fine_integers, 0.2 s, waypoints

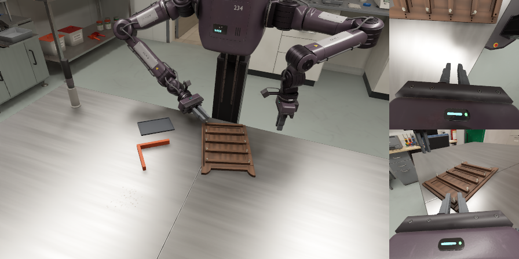R 348 -14 804, 43 85 -31, 89 -46 0, 16. L 366 299 862, 0 0 -100, -97 -26 0, 16. Base. Camera 1314 248 1490, -76 -24 -60, -33 94 4
34815,-1386,80400,-18264,-11155,-13287,1607,36576,29938,86156,-24937,19085,3,1607,0,0,0

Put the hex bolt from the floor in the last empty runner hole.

34619,-2461,82071,-18503,-10922,-12967,1607,36563,29933,86159,-24938,19086,-3,1607,-3,-3,0
